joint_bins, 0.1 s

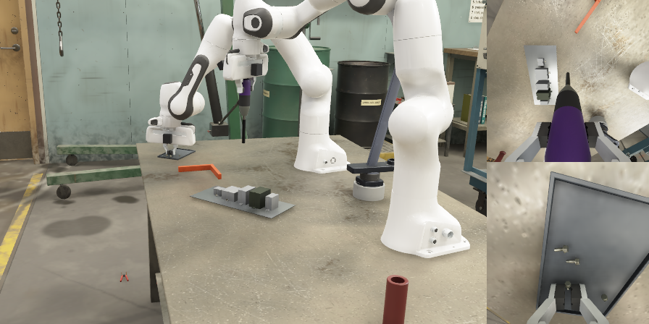R joints -25 37 -2 119 7 23 -98, 579 -622 777, 3 2 -100, -91 41 -2, 7. L joints 49 10 10 105 -2 65 11, 382 -154 1100, 1 -1 -100, -75 -66 0, 37. Camera 793 1525 1346, -23 -93 -27, -97 23 1

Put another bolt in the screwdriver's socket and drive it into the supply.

128 128 128 128 128 128 128 22 128 128 128 128 128 128 128 0
